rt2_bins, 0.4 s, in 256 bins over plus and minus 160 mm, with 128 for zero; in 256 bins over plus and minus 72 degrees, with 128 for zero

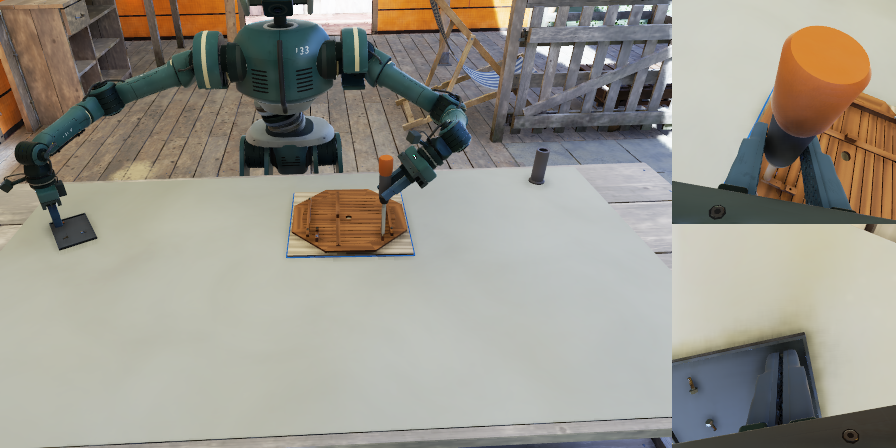R 376 -636 15, 0 0 -100, -85 -52 0, 2. L 519 256 160, 13 -79 -60, -99 -17 0, 29. Base. Camera 1610 95 793, -83 3 -55, 5 100 -1

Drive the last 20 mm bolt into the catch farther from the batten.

0 128 128 129 128 128 128 255 128 128 132 128 128 128 255 128 128 128
